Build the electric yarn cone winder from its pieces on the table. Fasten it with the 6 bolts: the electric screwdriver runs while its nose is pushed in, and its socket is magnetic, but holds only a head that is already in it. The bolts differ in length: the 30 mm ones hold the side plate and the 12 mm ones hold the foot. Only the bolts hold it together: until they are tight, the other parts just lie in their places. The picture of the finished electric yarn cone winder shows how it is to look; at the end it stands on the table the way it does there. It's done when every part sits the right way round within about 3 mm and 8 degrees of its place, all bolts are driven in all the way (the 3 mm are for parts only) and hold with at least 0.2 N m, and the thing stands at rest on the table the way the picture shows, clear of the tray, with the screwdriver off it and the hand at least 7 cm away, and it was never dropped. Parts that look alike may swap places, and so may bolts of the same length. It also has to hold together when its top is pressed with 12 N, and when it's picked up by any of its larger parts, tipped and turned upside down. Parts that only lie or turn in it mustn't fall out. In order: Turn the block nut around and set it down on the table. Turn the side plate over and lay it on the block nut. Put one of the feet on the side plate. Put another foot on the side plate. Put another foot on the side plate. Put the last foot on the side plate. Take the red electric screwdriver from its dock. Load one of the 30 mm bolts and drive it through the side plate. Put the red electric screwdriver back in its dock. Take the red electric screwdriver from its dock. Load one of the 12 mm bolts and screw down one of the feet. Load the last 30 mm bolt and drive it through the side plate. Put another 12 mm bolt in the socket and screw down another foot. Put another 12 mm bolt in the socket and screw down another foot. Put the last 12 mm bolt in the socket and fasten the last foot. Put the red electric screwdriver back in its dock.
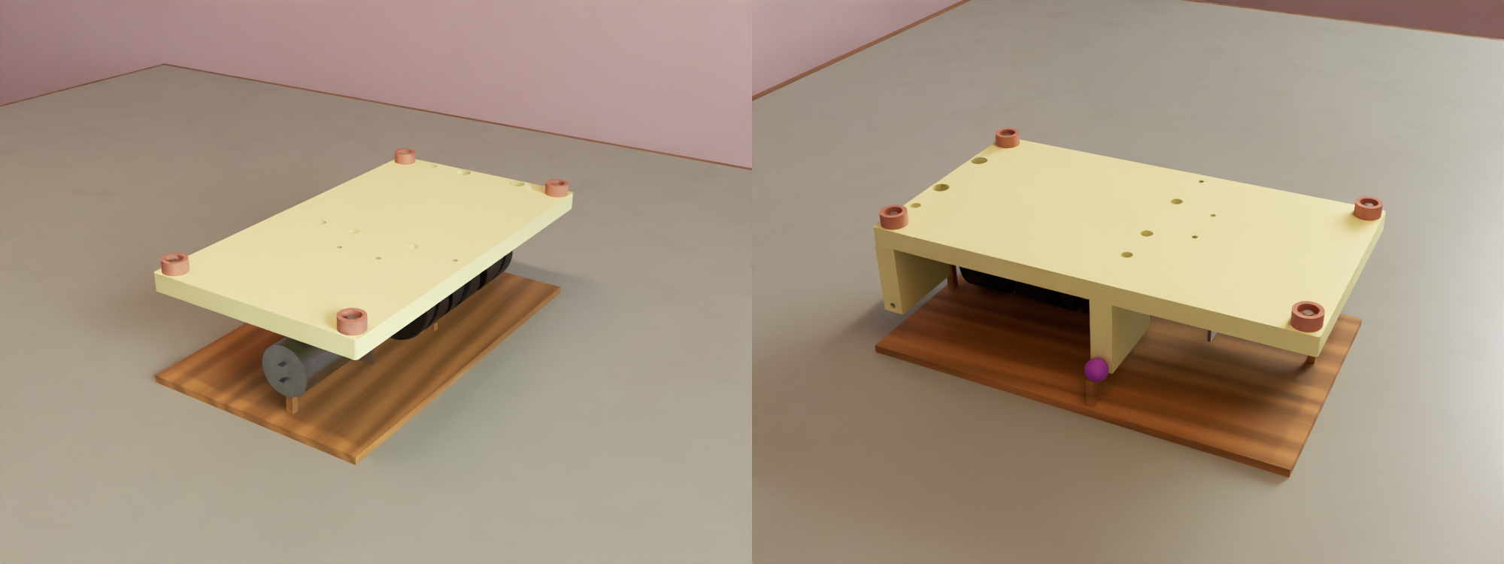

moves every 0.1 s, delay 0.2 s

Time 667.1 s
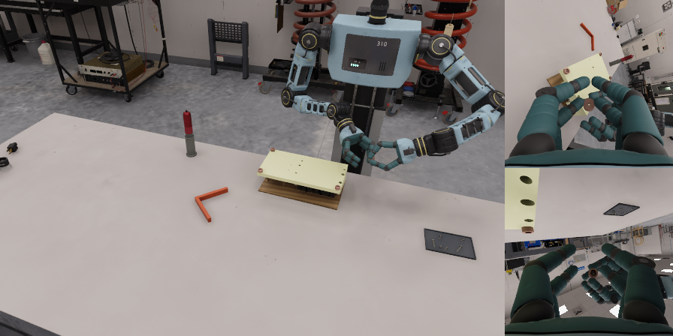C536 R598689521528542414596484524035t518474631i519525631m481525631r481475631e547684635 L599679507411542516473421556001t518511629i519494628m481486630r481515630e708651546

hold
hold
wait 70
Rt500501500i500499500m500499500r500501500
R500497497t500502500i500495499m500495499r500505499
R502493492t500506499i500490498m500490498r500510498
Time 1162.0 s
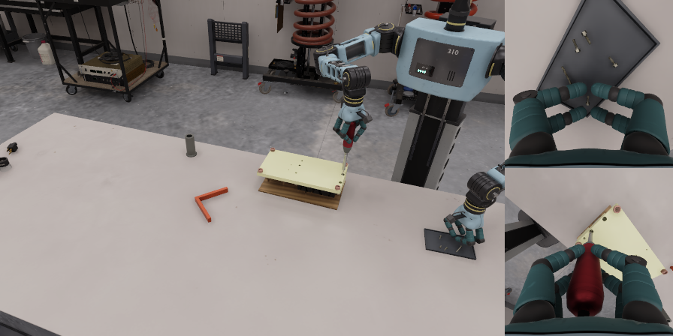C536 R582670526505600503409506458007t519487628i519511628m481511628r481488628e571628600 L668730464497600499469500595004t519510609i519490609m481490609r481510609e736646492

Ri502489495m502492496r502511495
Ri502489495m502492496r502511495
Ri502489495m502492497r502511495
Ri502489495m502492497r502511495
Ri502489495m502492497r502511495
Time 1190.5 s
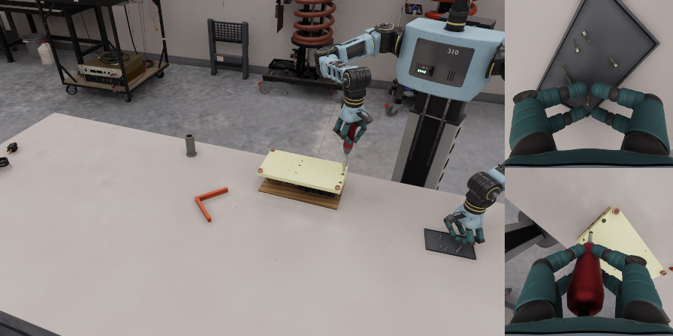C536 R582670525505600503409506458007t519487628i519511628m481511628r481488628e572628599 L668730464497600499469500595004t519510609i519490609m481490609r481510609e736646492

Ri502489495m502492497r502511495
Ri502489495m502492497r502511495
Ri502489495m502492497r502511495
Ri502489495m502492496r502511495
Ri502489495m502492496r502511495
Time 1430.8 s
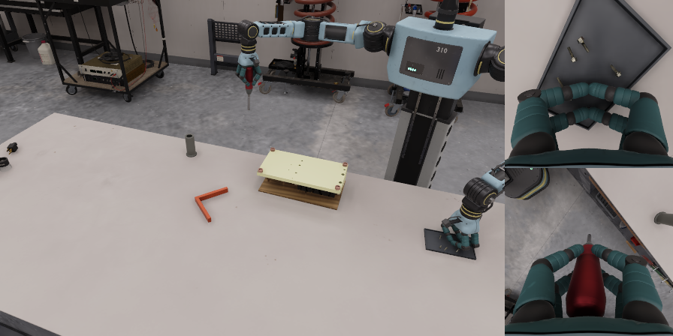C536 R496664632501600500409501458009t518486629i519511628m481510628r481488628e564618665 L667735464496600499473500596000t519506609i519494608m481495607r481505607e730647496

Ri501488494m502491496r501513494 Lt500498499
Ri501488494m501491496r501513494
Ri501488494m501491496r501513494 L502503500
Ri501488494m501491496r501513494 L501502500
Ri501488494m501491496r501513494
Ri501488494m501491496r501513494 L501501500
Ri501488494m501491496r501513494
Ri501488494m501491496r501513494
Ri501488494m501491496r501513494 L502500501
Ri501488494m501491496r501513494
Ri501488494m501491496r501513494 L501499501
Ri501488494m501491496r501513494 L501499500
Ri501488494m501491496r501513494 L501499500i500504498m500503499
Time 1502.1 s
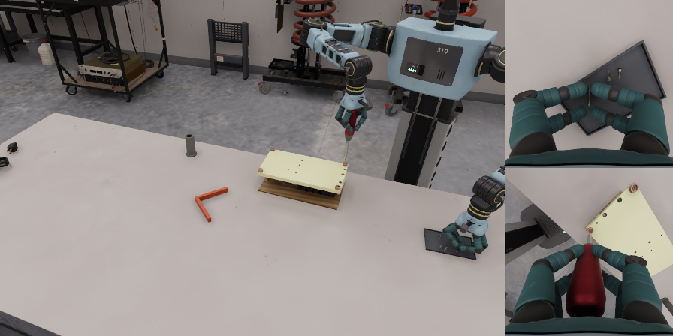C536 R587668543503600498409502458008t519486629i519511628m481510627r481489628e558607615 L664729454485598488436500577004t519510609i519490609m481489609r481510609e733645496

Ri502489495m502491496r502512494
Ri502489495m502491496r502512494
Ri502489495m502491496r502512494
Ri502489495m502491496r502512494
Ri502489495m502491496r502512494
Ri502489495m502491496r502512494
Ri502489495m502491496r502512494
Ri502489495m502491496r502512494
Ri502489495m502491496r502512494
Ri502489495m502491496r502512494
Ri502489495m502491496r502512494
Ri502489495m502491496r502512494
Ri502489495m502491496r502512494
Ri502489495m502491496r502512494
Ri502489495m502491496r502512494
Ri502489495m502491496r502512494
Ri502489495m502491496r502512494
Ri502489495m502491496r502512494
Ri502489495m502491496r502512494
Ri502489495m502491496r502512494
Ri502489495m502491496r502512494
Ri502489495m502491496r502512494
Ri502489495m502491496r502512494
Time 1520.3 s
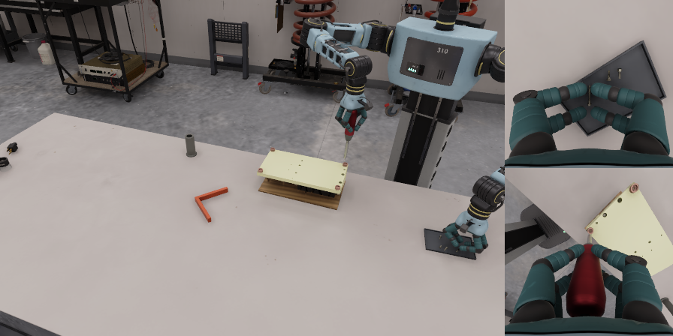C536 R587668543503600498409502458008t519487629i519511628m481510627r481489628e558607615 L664729454485598488436500577004t519510609i519490609m481489609r481510609e733645496

Ri502489495m502491496r502512494
Ri502489495m502491496r502512494
Ri502489495m502491496r502512494
Ri502489495m502491496r502512494
Ri502489495m502491496r502512494
Ri502489495m502491496r502512494
Ri502489495m502491496r502512494
Ri502489495m502491496r502512494
Ri502489495m502491496r502512494
Ri502490495m502491496r502512494
Ri502490495m502491496r502512494
Ri502489495m502491496r502512494
Ri502489495m502491496r502512494
Ri502489495m502491496r502512495
Ri502489495m502491496r502512495
Ri502489495m502491496r502512494
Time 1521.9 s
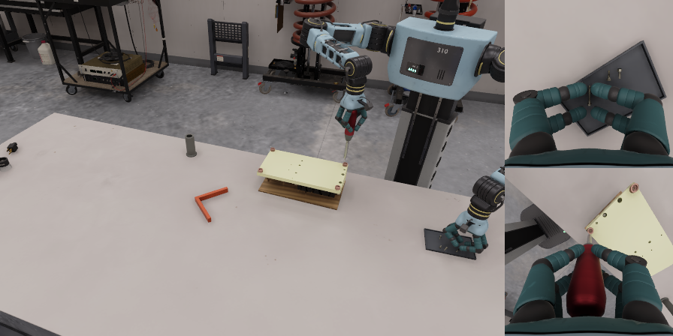C536 R587668543503600498409502458008t519487629i519511628m481510628r481489628e558607615 L664729454485598488436500577004t519510609i519490609m481489609r481510609e733645496

Ri502489495m502491496r502512494
Ri502489495m502491496r502512494
Ri502489495m502491496r502512494
Ri502489495m502491496r502512494
Ri502489495m502491496r502512494
Ri502489495m502491496r502512494
Ri502489495m502491496r502512494
Ri502490495m502491496r502512494
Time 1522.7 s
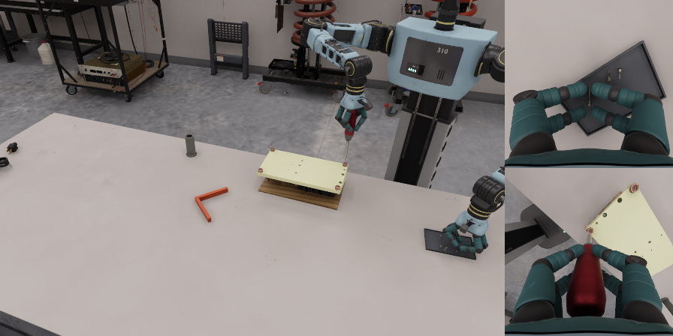C536 R587668543503600498409502458008t519487629i519511628m481510628r481489628e558607615 L664729454485598488436500577004t519510609i519490609m481489609r481510609e733645496

Ri502490495m502491496r502512494
Ri502489495m502491496r502512494
Ri502489495m502491496r502512494
Ri502489495m502491496r502512494
Ri502489495m502491496r502512494
Ri502489495m502491496r502512494
Ri502489496m502491496r502512495
Ri502489496m502491496r502512495
Ri502489495m502491496r502512494
Ri502489495m502491496r502512494
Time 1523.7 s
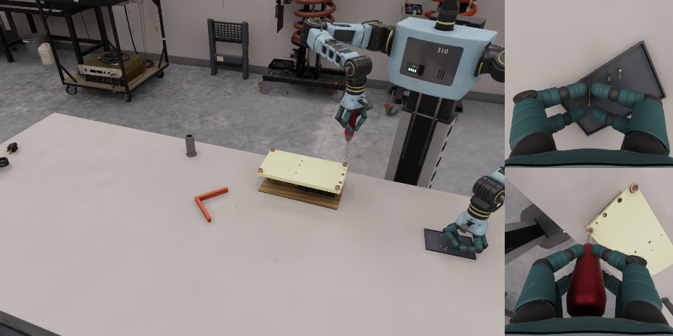C536 R587668543503600498409502458008t519487629i519511628m481510628r481489628e558607615 L664729454485598488436500577004t519510609i519490609m481489609r481510609e733645496

Ri502489495m502491496r502512495
Ri502489495m502491496r502511495
Ri502489495m502491496r502511495
Ri502489495m502491496r502512495
Ri502489495m502491496r502512495
Ri502489495m502491496r502512495
Ri502489495m502491496r502512494
Ri502489495m502491496r502512494
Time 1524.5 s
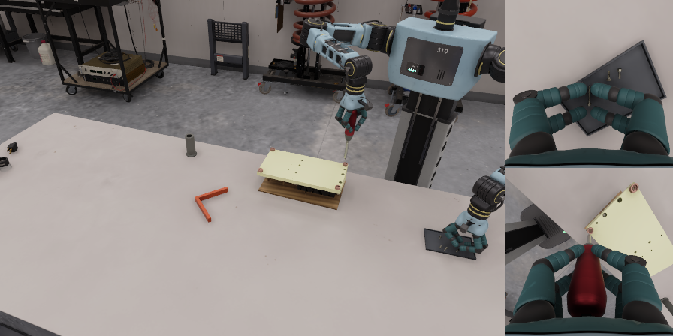C536 R587668543503600498409502458008t519487629i519511628m481510628r481489628e558607615 L664729454485598488436500577004t519510609i519490609m481489609r481510609e733645496

Ri502489495m502491496r502512494
Ri502489495m502491496r502511495
Ri502489495m502491496r502511495
Ri502489495m502491496r502511495
Ri502489495m502491496r502511495
Ri502489495m502491496r502511495
Ri502489495m502491496r502511495
Ri502489495m502491496r502511495
Ri502489495m502491496r502511495
Ri502489495m502491496r502511495
Ri502489495m502491496r502511495
Ri502489495m502491496r502511495
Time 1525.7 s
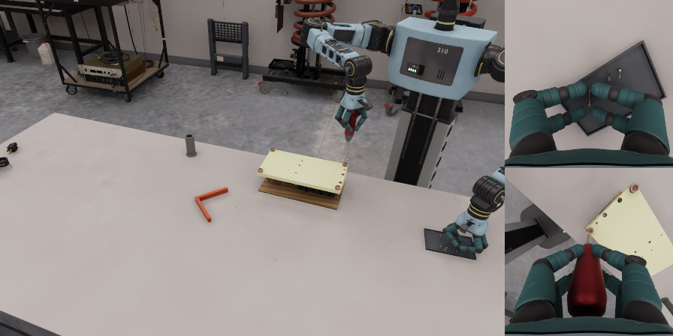C536 R587668543503600498409502458008t519487629i519511628m481510628r481489628e558607615 L664729454485598488436500577004t519510609i519490609m481489609r481510609e733645496

Ri502489495m502491496r502511495
Ri502489495m502491496r502511495
Ri502489495m502491496r502511495
Ri502489495m502491496r502511495
Ri502489495m502491496r502511495
Ri502489495m502491496r502511495
Ri502489495m502491496r502511495
Ri502489495m502491496r502511495
Ri502489495m502491496r502511495
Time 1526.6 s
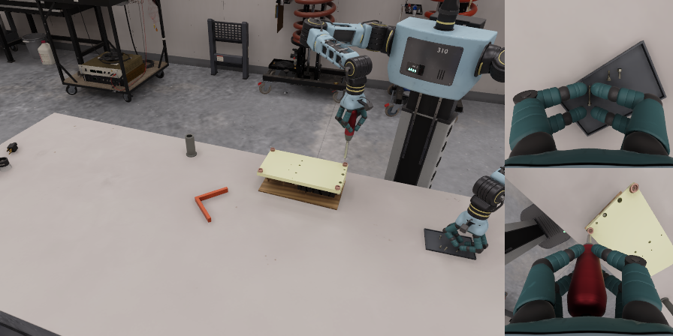C536 R587668543503600498409502458008t519487629i519511628m481510628r481489628e558607615 L664729454485598488436500577004t519510609i519490609m481489609r481510609e733645496

Ri502489495m502491496r502511495
Ri502489495m502491496r502511495
Ri502489494m502491496r502511494
Ri502489494m502491496r502511494
Ri502489495m502491496r502511495
Ri502489495m502491496r502511495
Ri502489495m502491496r502511495
Ri502489495m502491496r502512495
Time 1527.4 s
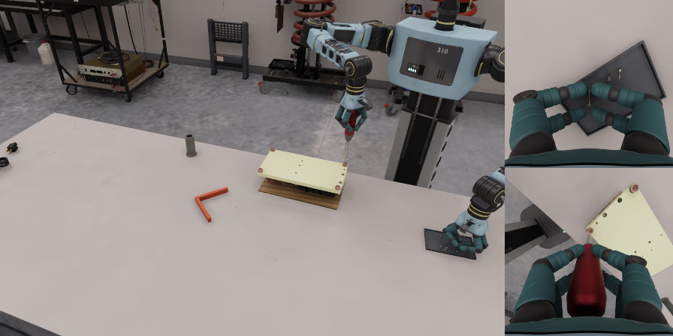C536 R587668543503600498409502458008t519487629i519511628m481510628r481489628e558607615 L664729454485598488436500577004t519510609i519490609m481489609r481510609e733645496

Ri502489495m502491496r502512495
Ri502489495m502491496r502512495
Ri502489495m502491496r502512495
Ri502489495m502491496r502512495
Ri502489495m502491496r502512495
Ri502489495m502491496r502512494
Ri502489495m502491496r502512494
Ri502489495m502491496r502512494
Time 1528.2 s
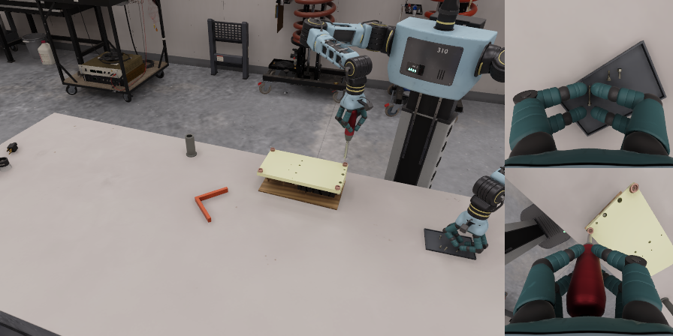C536 R587668543503600498409502458008t519487629i519511628m481510628r481489628e558607615 L664729454485598488436500577004t519510609i519490609m481489609r481510609e733645496

Ri502489495m502491496r502511495
Ri502489495m502491496r502511495
Ri502489495m502491496r502511495
Ri502489495m502491496r502512494
Ri502489495m502491496r502512494
Ri502489495m502491496r502512494
Ri502489495m502491496r502511495
Ri502489495m502491496r502511495
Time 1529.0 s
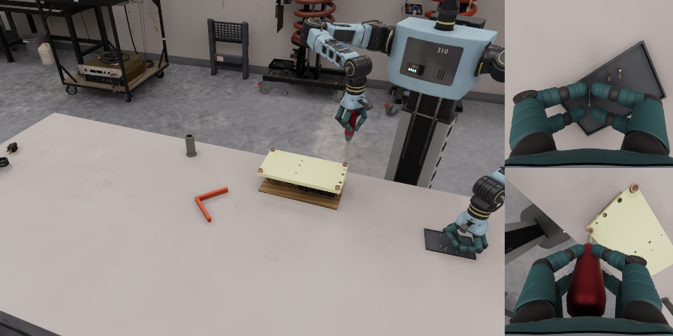C536 R587668543503600498409502458008t519487629i519511628m481510628r481489628e558607615 L664729454485598488436500577004t519510609i519490609m481489609r481510609e733645496

Ri502489495m502491496r502511495
Ri502489495m502491496r502512494
Ri502489495m502491496r502512494
Ri502489495m502491496r502512494
Ri502489495m502491496r502512495
Ri502489495m502491496r502512495
Ri502489495m502491496r502512494
Ri502489495m502491496r502512494
Ri502489495m502491496r502512494
Ri502489495m502491496r502512494
Ri502489495m502491496r502512494
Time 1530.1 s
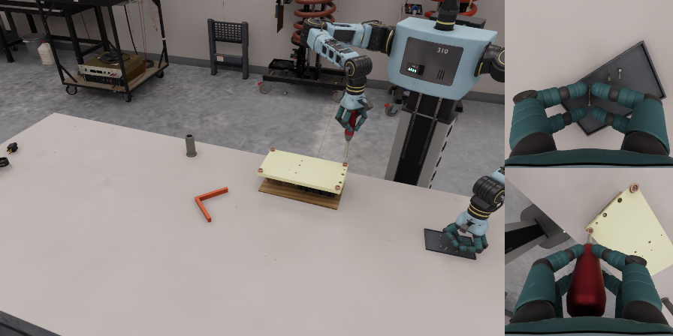C536 R587668543503600498409502458008t519487629i519511628m481510628r481489628e558607615 L664729454485598488436500577004t519510609i519490609m481489609r481510609e733645496

Ri502489495m502491496r502512494
Ri502489495m502491496r502512494
Ri502489495m502491496r502512494
Ri502489495m502491496r502512494
Ri502489495m502491496r502512494
Ri502489495m502491496r502512494
Ri502489495m502491496r502512494
Ri502489495m502491496r502512494
Ri502489495m502491496r502512494
Ri502489495m502491496r502512494
Ri502489495m502491496r502512494
Ri502489495m502491496r502512494
Ri502489495m502491496r502512494
Ri502489495m502491496r502512494
Ri502489495m502491496r502512494
Ri502489495m502491496r502512494
Ri502489495m502491496r502512494
Ri502489495m502491496r502512494
Ri502489495m502491496r502512494
Ri502489495m502491496r502512494
Ri502489495m502491496r502512494
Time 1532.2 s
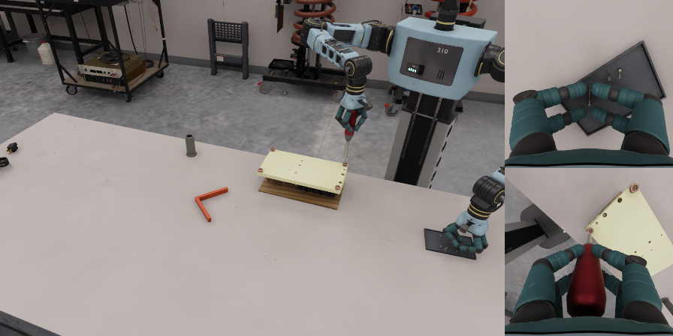C536 R587668543503600498409502458008t519487629i519511628m481510628r481489628e558607615 L664729454485598488436500577004t519510609i519490609m481489609r481510609e733645496

Ri502489495m502491496r502512494
Ri502489495m502491496r502512494
Ri502489495m502491496r502512494
Ri502489495m502491496r502512494
Ri502489495m502491496r502512494
Ri502489495m502491496r502512494
Ri502489495m502491496r502512494
Ri502489495m502491496r502512494
Ri502489495m502491496r502512494
Ri502489495m502491496r502512494
Ri502489495m502491496r502512494
Ri502489495m502491496r502512494
Ri502489495m502491496r502512494
Ri502489495m502491496r502512494
Ri502489495m502491496r502512494
Ri502489495m502491496r502512494
Ri502489495m502491496r502512494
Ri502489495m502491496r502512494
Ri502489495m502491496r502512494
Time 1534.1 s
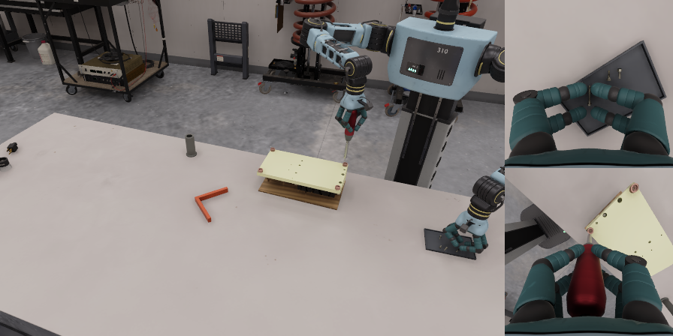C536 R587668543503600498409502458008t519487629i519511628m481510628r481489628e558607615 L664729454485598488436500577004t519510609i519490609m481489609r481510609e733645496

Ri502489495m502491496r502512494
Ri502489495m502491496r502512494
Ri502489495m502491496r502512494
Ri502489495m502491496r502512494
Ri502489495m502491496r502512494
Ri502489495m502491496r502512494
Ri502489495m502491496r502512494
Ri502489495m502491496r502512494
Ri502489495m502491496r502512494
Ri502489495m502491496r502512494
Ri502489495m502491496r502512494
Ri502489495m502491496r502512494
Ri502489495m502491496r502512494
Ri502489495m502491496r502512494
Ri502489495m502491496r502512494
Ri502489495m502491496r502512494
Ri502489495m502491496r502512494
Ri502489495m502491496r502512494
Ri502489495m502491496r502512494
Ri502489495m502491496r502512494
Ri502489495m502491496r502512494
Ri502489495m502491496r502512494
Ri502489495m502491496r502512494
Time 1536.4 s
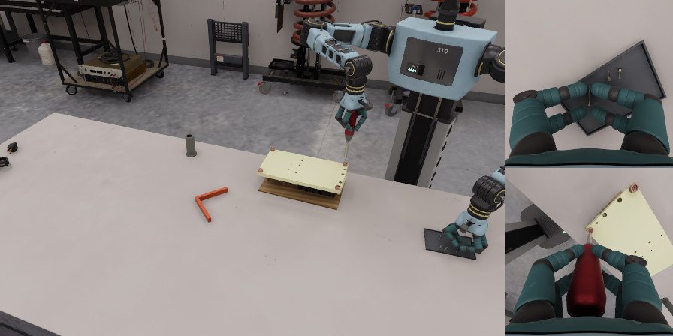C536 R587668543503600498409502458008t519487629i519511628m481510628r481489628e558607615 L664729454485598488436500577004t519510609i519490609m481489609r481510609e733645496

Ri502489495m502491496r502512494
Ri502489495m502491496r502512494
Ri502489495m502491496r502512494
Ri502489495m502491496r502512494
Ri502489495m502491496r502512494
Ri502489495m502491496r502512494
Ri502489495m502491496r502512494
Ri502489495m502491496r502512494
Ri502489495m502491496r502512494
Ri502489495m502491496r502512494
Ri502489495m502491496r502512494
Ri502489495m502491496r502512494
Ri502489495m502491496r502512494
Ri502489495m502491496r502512494
Ri502489495m502491496r502512494
Ri502489495m502491496r502512494
Ri502489495m502491496r502512494
Ri502489495m502491496r502512494
Ri502489495m502491496r502512494
Ri502489495m502491496r502512494
Ri502489495m502491496r502512494
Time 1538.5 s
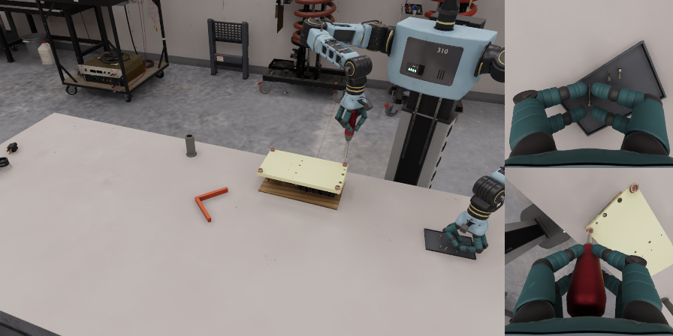C536 R587668543503600498409502458008t519487629i519511628m481510628r481489628e558607615 L664729454485598488436500577004t519510609i519490609m481489609r481510609e733645496

Ri502489495m502491496r502512494
Ri502489495m502491496r502512494
Ri502489495m502491496r502512494
Ri502489495m502491496r501512494
Ri502489495m502491496r501512494
Ri502489495m502491496r501512494
Ri502489495m502491496r501512494
Ri502489495m502491496r501512494
Ri502489495m502491496r501512494
Ri502489495m502491496r501512494
Ri502489495m502491496r501512494
Ri501489495m502491496r501512494
Ri501489495m502491496r501512494
Ri501489495m502491496r501512494
Ri501489495m502491496r501512494
Ri501489495m501491496r501512494
Ri501489495m501491496r501512494
Ri501489495m501491496r501512494
Ri501489495m501491496r501512494
Ri501489495m501491496r501512494
Ri501489495m501491496r501512494
Ri501489495m501491496r501512494
Ri501489495m501491496r501512493
Ri501489495m501491496r501512493
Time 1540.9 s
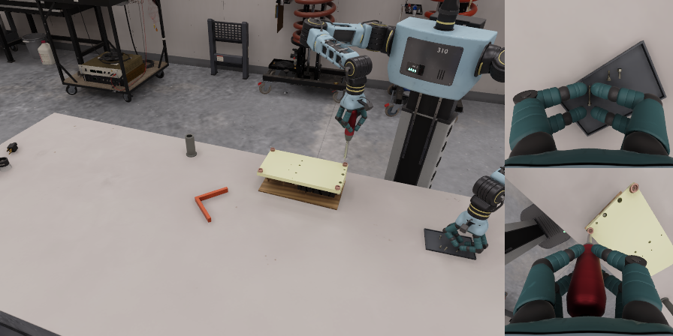C536 R587668543503600498409502458008t519487629i519511628m481510628r481489628e558607615 L664729454485598488436500577004t519510609i519490609m481489609r481510609e733645496

Ri501489495m501491496r501512494
Ri501489495m501491496r501512494
Ri501489495m501491496r501512494
R501500498i501489495m501491496r501512494
R501502495i501489495m501491496r501512494
R501504494i501489495m501491496r501512494
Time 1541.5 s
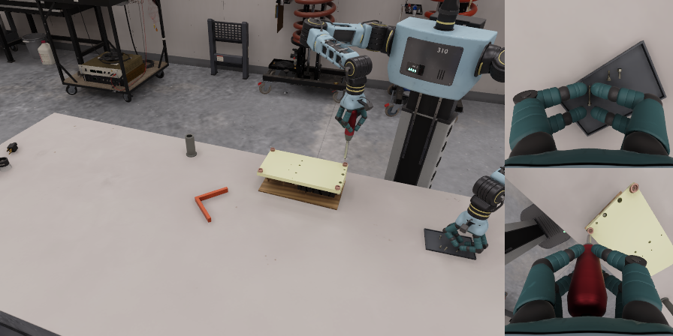C536 R587668543503600498409502458008t519487629i519511628m481510628r481489628e559607615 L664729454485598488436500577004t519510609i519490609m481489609r481510609e733645496

R501505495i501489495m501491496r501512494
R501503497i501489495m501491496r501512494
Ri501489495m501491496r501512494
Ri501489495m501491496r501512494
Ri501489495m501491496r501512494
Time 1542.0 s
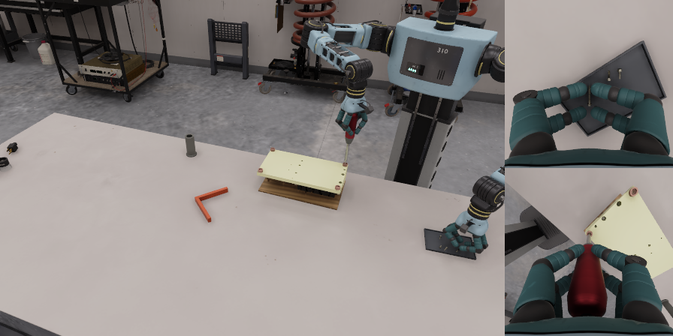C536 R587670540503600498409502458008t519487629i519511628m481510628r481489628e559608613 L664729454485598488436500577004t519510609i519490609m481489609r481510609e733645496

R500499501i501489495m501491496r501512494
Ri501489495m501491496r501512494
Ri501489495m501491496r501512494
Ri501489495m501491496r501512495
Ri501489495m501491496r501512495
Ri501489495m501491496r501512495
Ri501489495m501491496r501512494
Ri501489495m501491496r501512494
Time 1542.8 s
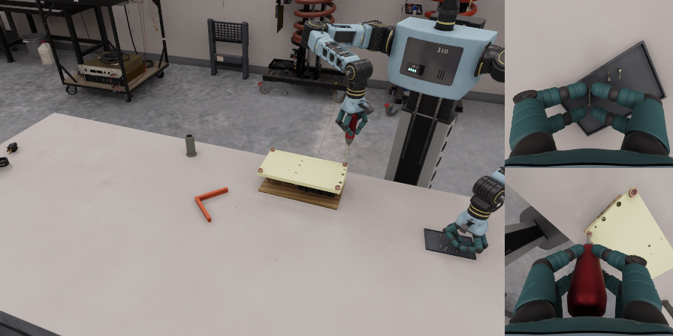C536 R587670540503600498409502458008t519487629i519511628m481510628r481489628e559608613 L664729454485598488436500577004t519510609i519490609m481489609r481510609e733645496

Ri501489495m501491496r501512494
Ri501489495m501491496r501512494
Ri501489495m501491496r501512494
Ri501489495m501491496r501512494
Ri501489495m501491496r501512494
Ri501489495m501491496r501512494
Ri501489495m501491496r501512494
Ri501489495m501491496r501512494
Ri501489495m501491496r501512494
Ri501489495m501491496r501512494
Ri501489495m501491496r501512494
Ri501489495m501491496r501512494
Ri501489495m501491496r501512494
Ri501489495m501491496r501512494
Ri501489495m501491496r501512494
Ri501489495m501491496r501512494
Ri501489495m501491496r501512494
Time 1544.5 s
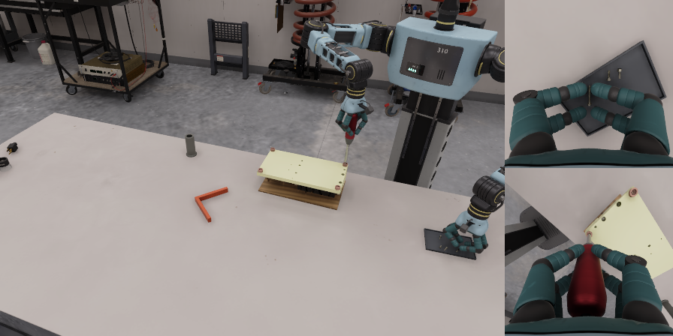C536 R587670540503600498409502458008t519487629i519511628m481510628r481489628e559608613 L664729454485598488436500577004t519510609i519490609m481489609r481510609e733645496

Ri501489495m501491496r501512494
Ri501489495m501491496r501512494
Ri501489495m501491496r501512494
Ri501489495m501491496r501512494
Ri501489495m501491496r501512494
Ri501489495m501491496r501512494
Ri501489495m501491496r501512494
Ri501489495m501491496r501512494
Ri501489495m501491496r501512494
Ri501489495m501491496r501512494
Ri501489495m501491496r501512494
Ri501489495m501491496r501512494
Ri501489495m501491496r501512494
Ri501489495m501491496r501512494
Ri501489495m501491496r501512495
Ri501489495m501491496r501512495
Ri501489495m501491496r501512494
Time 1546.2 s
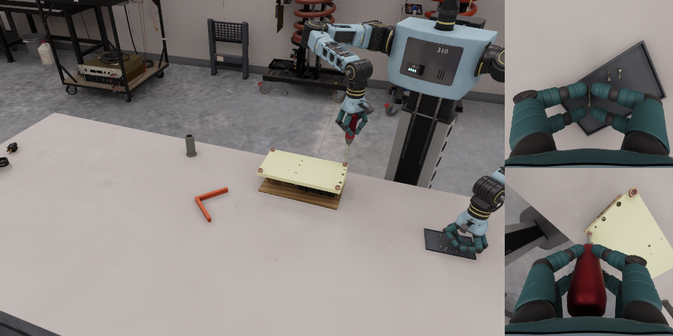C536 R587670540503600498409502458008t519487629i519511628m481510628r481489628e559608613 L664729454485598488436500577004t519510609i519490609m481489609r481510609e733645496

Ri501489495m501491496r501512494
Ri501489495m501491496r501512494
Ri501489495m501491496r501512494
Ri501489495m501491496r501512494
Ri501489495m501491496r501512494
Ri501489495m501491496r501512494
Ri501489495m501491496r501512494
Ri501489495m501491496r501512494
Ri501489495m501491496r501512494
Ri501489495m501491496r501512494
Ri501489495m501491496r501512494
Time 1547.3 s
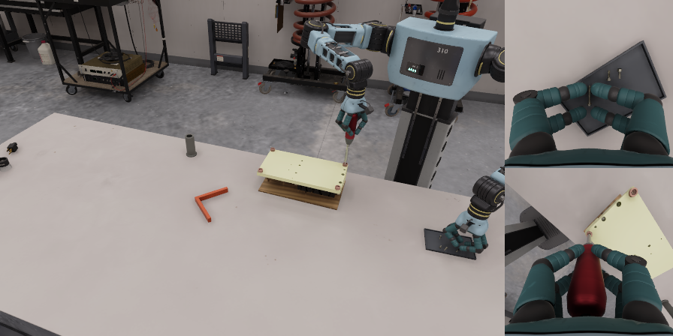C536 R587670540503600498409502458008t519487629i519511628m481510628r481489628e559608613 L664729454485598488436500577004t519510609i519490609m481489609r481510609e733645496

Ri501489495m501491496r501512494
Ri501489495m501491496r501512494
Ri501489495m501491496r501512494
Ri501489495m501491496r501512494
Ri501489495m501491496r501512494
Ri501489495m501491496r501512494
Ri501489495m501491496r501512494
Ri501489495m501491496r501512494
Ri501489495m501491496r501512494
Ri501489495m501491496r501512494
R501499501i501489495m501491496r501512494
R500500500i501489495m501491496r501512494
Ri501489495m501491496r501512495
R500501501i501489495m501491496r501512495
R500501501i501489495m501491496r501512494
R500501501i501489495m501491496r501512494
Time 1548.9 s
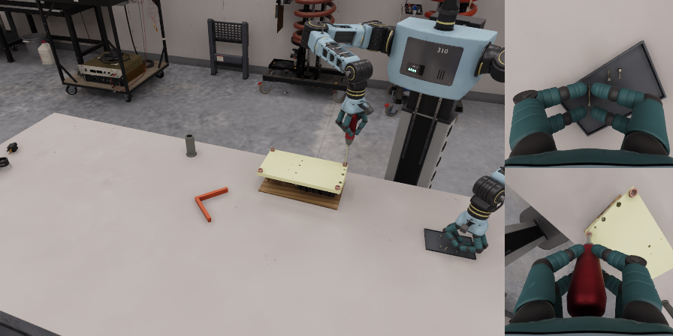C536 R587671540503600498409502458008t519487629i519511628m481510628r481489628e559608612 L664729454485598488436500577004t519510609i519490609m481489609r481510609e733645496

Ri501489495m501491496r501512494
R500500501i501489495m501491496r501512494
Ri501489495m501491496r501512494
R500501501i501489495m501491496r501512495
Ri501489495m501491496r501511495
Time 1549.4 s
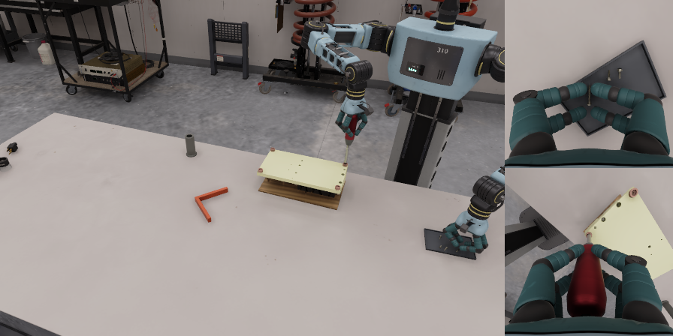C536 R587671540503600498409502458008t519487629i519511628m481510628r481489628e559609612 L664729454485598488436500577004t519510609i519490609m481489609r481510609e733645496

Ri501489495m501491496r501511495
Ri501489495m501491496r501511495
Ri501489495m501491496r501511495
Ri501489495m501491496r501511495
Ri501489495m501491496r501511495
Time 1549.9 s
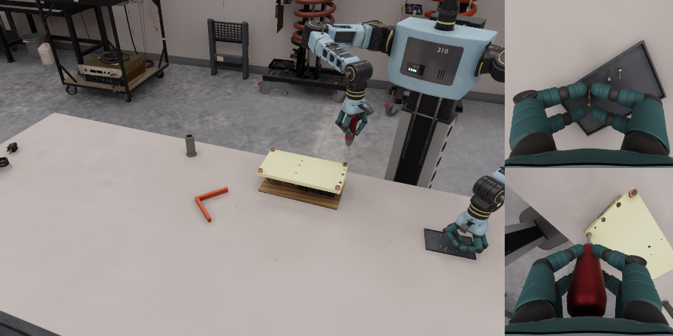C536 R587671540503600498409502458008t519487629i519511628m481510628r481489628e559609612 L664729454485598488436500577004t519510609i519490609m481489609r481510609e733645496

Ri501489495m501491496r501511495
Ri501489495m501491496r501511495
Ri501489495m501491496r501511495
R500500502i501489495m501491496r501511495
R500498501i501489495m501491496r501511495
R500496500i501489495m501491496r501511495
R500496500i501489495m501491496r501512495
Ri501489495m501491496r501512494
Ri501489495m501491496r501512494
Ri501489495m501491496r501512494
Rt500505498i501489495m501491496r501512494
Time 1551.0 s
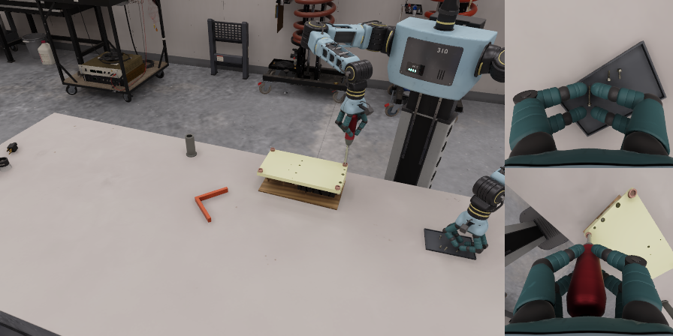C536 R587671539503600498409502458008t519487629i519511628m481510628r481489628e559608612 L664729454485598488436500577004t519510609i519490609m481489609r481510609e734645496

Ri501489495m501491496r501512494
Ri501489495m501491496r501512494
Ri501489495m501491496r501512494
Rt499505498i501489495m501491496r501512494
Ri501489495m501491496r501512494
Ri501489495m501491496r501512494
Ri501489495m501491496r501512494
Ri501489495m501491496r501512494
Ri501489495m501491496r501512494
Ri501489495m501491496r501512494
Ri501489495m501491496r501512494
Ri501489495m501491496r501512494
Ri501489495m501491496r501512494
Ri501489495m501491496r501512494
Ri501489495m501491496r501512494
Ri501489495m501491496r501512494
Ri501489495m501491496r501512494
Ri501489495m501491496r501512494
Ri501489495m501491496r501512494
Ri501489495m501491496r501512494
Ri501489495m501491496r501512494
Ri501489495m501491496r501512494
Ri501489495m501491496r501512494
Ri501489495m501491496r501512494
Ri501489495m501491496r501512494
Ri501489495m501491496r501512494
Ri501489495m501491496r501512494
Ri501489495m501491496r501512494
Ri501489495m501491496r501512494
Ri501489495m501491496r501512494
Ri501489495m501491496r501512494
Ri501489495m501491496r501512494
Ri501489495m501491496r501512494
Ri501489495m502491496r501512494
Ri502489495m502491496r501512494
Ri502489495m502491496r502512494
Ri502489495m502491496r502512494
Ri502489495m502491496r502512494
Ri502489495m502491496r502512494
Ri502489495m502491496r502512494
Ri502489495m502491496r502512494
Ri502489495m502491496r502512494
Ri502489495m502491496r502512494
Ri502489495m502491496r502512494
Ri502489495m502491496r502512494
Ri502489495m502491496r502512494
Ri502489495m502491496r502512494
Ri502489495m502491496r502512494
Ri502489495m502491496r502512494
Ri502489495m502491496r502512494
Ri502489495m502491496r502512494
Ri502489495m502491496r502512494
Ri502489495m502491496r502512494
Ri502489495m502491496r502512494
Ri502489495m502491496r502512494
R501499502i502489495m502491496r502512494
Ri502489495m502491496r502512494
R502500503i502489495m502491496r502512494
R501501503i502489495m502491496r502512494
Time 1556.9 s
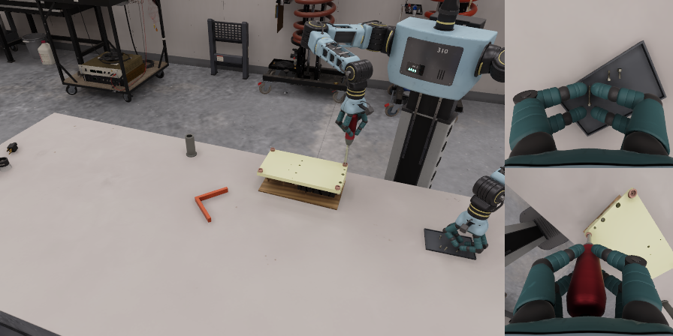C536 R587671540503600498409502458008t519487629i519511628m481510628r481489628e559608612 L664729454485598488436500577004t519510609i519490609m481489609r481510609e733645496

Ri502489495m502491496r502512494
R500501502i502489495m502491496r502512494
R500501502i502489495m502491496r502512494
Ri502489495m502491496r502512494
R499501502i502489495m502491496r502512494
